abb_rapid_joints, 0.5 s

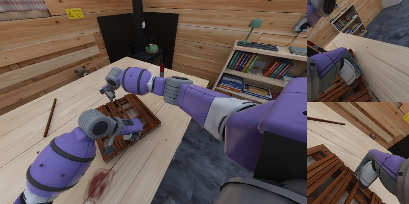R joints 95 24 -68 61 50 -54 25, 701 -118 51, 0 0 -100, 97 24 0, 0, tips 21 44 80, 17 48 125, 6 44 75, -10 40 66. L joints 71 13 -60 106 58 -77 -20, 385 -115 50, 0 1 -100, 2 100 1, 0, tips 21 -44 80, 18 -45 124, 6 -44 75, -10 -40 66. Torso joints 379. Base. Head -37 45. Camera 166 -49 500, 56 -42 -71, -60 -80 0
T_ROB_R: MoveAbsJ [95.1,23.8,-67.8,61.4,50.2,-54.1,24.6], vmax, fine, tool0;
T_ROB_R: g_MoveTo 0.0;
T_ROB_R: Set_thumb [20.9,44.3,80.5];
T_ROB_R: Set_index [17.2,47.8,124.5];
T_ROB_R: Set_middle [6.1,43.6,74.7];
T_ROB_R: Set_ring [-9.7,40.2,66.2];
T_ROB_L: MoveAbsJ [70.9,13.3,-59.7,106.2,57.5,-77.4,-20.0], vmax, fine, tool0;
T_ROB_L: g_MoveTo 0.0;
T_ROB_L: Set_thumb [20.9,-43.7,80.3];
T_ROB_L: Set_index [17.9,-45.3,123.7];
T_ROB_L: Set_middle [6.2,-43.9,74.7];
T_ROB_L: Set_ring [-10.2,-40.4,65.9];
Set_torso [379.0];
Set_base [0.0,0.0,0.0];
Set_head [-36.9,45.2];

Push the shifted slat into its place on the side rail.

T_ROB_R: MoveAbsJ [94.9,23.8,-67.9,61.3,50.1,-53.9,24.6], vmax, fine, tool0;
T_ROB_R: Set_thumb [21.0,44.2,80.7];
T_ROB_R: Set_index [17.1,47.4,124.6];
T_ROB_R: Set_middle [6.0,43.5,74.6];
T_ROB_L: MoveAbsJ [70.9,13.3,-59.6,106.2,57.5,-77.4,-20.0], vmax, fine, tool0;
T_ROB_L: Set_thumb [21.1,-43.9,80.0];
T_ROB_L: Set_index [17.5,-49.2,125.0];
T_ROB_L: Set_middle [6.2,-43.5,73.8];
T_ROB_L: Set_ring [-10.2,-40.5,65.7];
Set_base [0.0,0.2,0.0];
